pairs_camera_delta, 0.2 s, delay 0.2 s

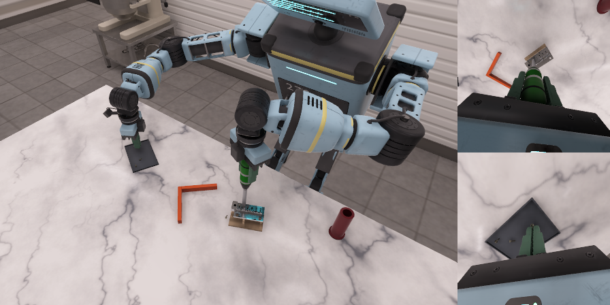R -349 -31 1109, -1 70 71, 3 -71 70, 2. L 49 53 770, -1 70 71, 51 62 -60, 35. Base. Camera 798, 1 -70 -71

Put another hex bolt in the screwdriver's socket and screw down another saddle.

R: position x=+0 y=+0 z=+0 grip=-2 | L: position x=+0 y=+5 z=+5 rotation rx=+0.2 ry=+0.2 rz=-0.1 grip=-35
